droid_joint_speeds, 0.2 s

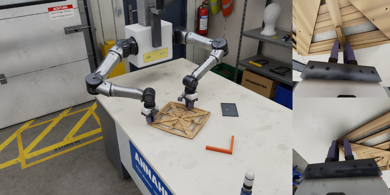R joints 67 56 -86 110 -108 80 47, 465 -282 28, 0 0 -100, -14 99 0, 17. L joints 90 15 -115 98 86 -65 -2, 471 13 28, 0 0 -100, -100 -6 0, 17. Torso joints 259. Base. Camera 1524 -851 896, -77 40 -51, 49 87 -6

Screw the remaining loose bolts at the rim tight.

[0.08, 0.01, -0.11, 0.00, 0.01, -0.06, -2.11, 0.82, 0.00, 0.00, 0.00, 0.00, 0.00, 0.00, 0.00, 0.82, -0.001, 0.000, 0.000, 0.00]
